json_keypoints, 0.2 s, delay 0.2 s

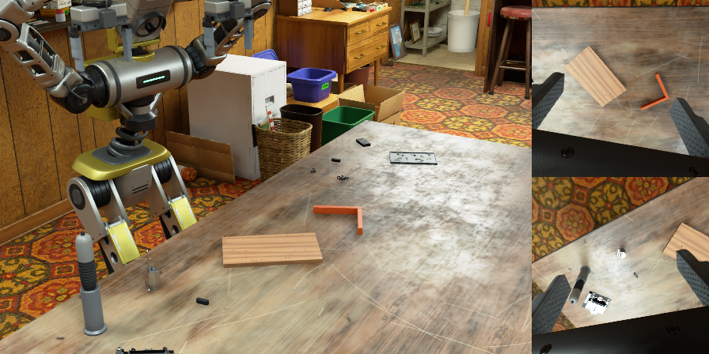R 349 -312 492, 0 1 -100, 7 100 1, 110. L 406 14 470, 0 1 -100, 7 100 1, 110. Base. Camera 1676 -1202 853, -64 67 -38, 73 68 -2
{"right": {"points": [349.0, -313.3, 611.6, 344.3, -377.3, 491.2, 353.7, -247.6, 492.0]}, "left": {"points": [406.4, 13.1, 589.8, 410.4, 78.6, 470.2, 401.6, -51.1, 469.5]}, "base": [0.0, 0.0, 0.000]}

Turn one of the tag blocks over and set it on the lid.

{"right": {"points": [360.1, -295.0, 613.4, 358.7, -359.9, 493.4, 361.6, -230.0, 493.4]}, "left": {"points": [402.2, 33.7, 590.4, 404.0, 98.5, 470.3, 400.8, -31.5, 470.5]}, "base": [45.8, -1.0, -0.036]}
